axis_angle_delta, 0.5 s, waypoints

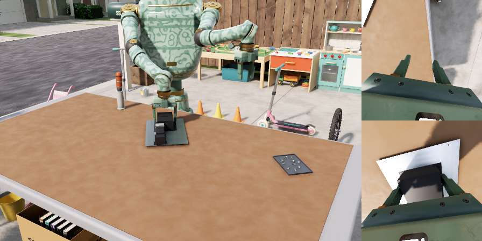R 517 -16 36, 1 -1 -100, -11 99 -1, 92. L 541 377 262, 1 -1 -100, -60 80 -1, 56. Base. Camera 2100 152 662, -93 -5 -37, -4 100 -3

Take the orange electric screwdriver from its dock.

right position: -0.4 -1.8 5.6; rotation: -0.03 -0.11 -0.99 2.0; gripper: 8.7
left position: 0.0 0.0 0.0
